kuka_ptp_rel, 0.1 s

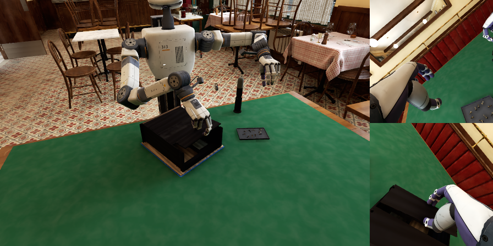R joints 61 13 -45 81 38 -83 18, 669 -33 918, 1 -1 -100, 90 43 1, 36, tips 13 20 124, 24 69 125, 7 73 125, -10 43 56, -22 42 51. L joints 57 87 -53 121 58 -33 36, 558 340 1023, 48 -12 -87, -84 23 -50, 57, tips 15 -10 124, 24 -83 125, 6 -83 125, -10 -40 66, -21 -39 60. Torso joints 622. Base. Camera 1360 -293 1441, -80 22 -55, 29 95 -4

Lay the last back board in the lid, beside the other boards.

R: PTP_REL {A1 -0.28, A2 0.02, A3 -0.09, A4 0.06, A5 -0.17, A6 0.22, A7 0.05}
R: GRIP(20.9)
L: PTP_REL {A1 -0.01, A2 0.04, A3 -0.01, A4 0.00, A5 0.02, A6 0.05, A7 -0.01}
